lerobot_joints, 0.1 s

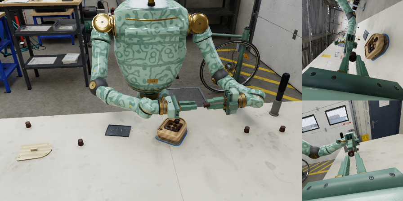R joints 46 11 -57 80 -70 46 -97, 474 143 164, 0 100 0, 100 0 0, 18. L joints 26 24 6 82 152 -125 54, 467 218 160, -1 -100 -8, 0 8 -100, 20. Torso joints 292. Camera 1355 -145 756, -84 10 -53, 11 99 0
{"right_j1.pos": 46.3, "right_j2.pos": 11.1, "right_j3.pos": -56.9, "right_j4.pos": 79.6, "right_j5.pos": -69.9, "right_j6.pos": 45.9, "right_j7.pos": -96.8, "right_grip.pos": 16, "left_j1.pos": 25.7, "left_j2.pos": 23.8, "left_j3.pos": 6.1, "left_j4.pos": 82.2, "left_j5.pos": 151.9, "left_j6.pos": -124.5, "left_j7.pos": 54.3, "left_grip.pos": 19, "t1.pos": 292.2}

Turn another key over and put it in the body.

{"right_j1.pos": 46.3, "right_j2.pos": 11.1, "right_j3.pos": -56.8, "right_j4.pos": 79.6, "right_j5.pos": -69.9, "right_j6.pos": 45.9, "right_j7.pos": -96.7, "right_grip.pos": 16, "left_j1.pos": 26.2, "left_j2.pos": 21.7, "left_j3.pos": 6.4, "left_j4.pos": 80.2, "left_j5.pos": 153.1, "left_j6.pos": -123.5, "left_j7.pos": 53.0, "left_grip.pos": 13, "t1.pos": 292.3}
